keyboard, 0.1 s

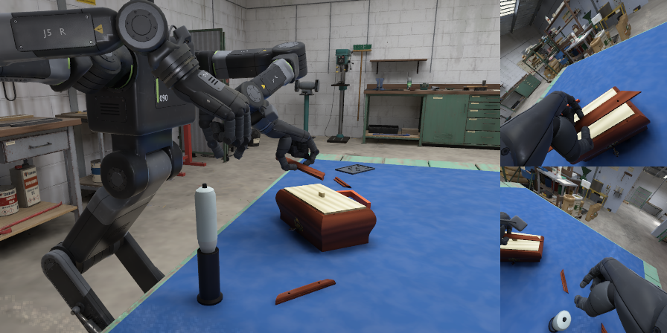R -37 120 607, 4 97 25, 98 1 -18, 7, tips 15 31 124, 15 63 126, 6 43 74, -10 40 66, -21 39 59. L 121 227 897, 18 98 5, -92 19 -35, 8, tips 18 -31 106, 18 -62 108, 6 -45 62, -10 -43 56, -22 -42 51. Base. Camera 401, 0 24 97, 100 1 0

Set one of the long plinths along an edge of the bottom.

R> x1 L> f10 w2 x8
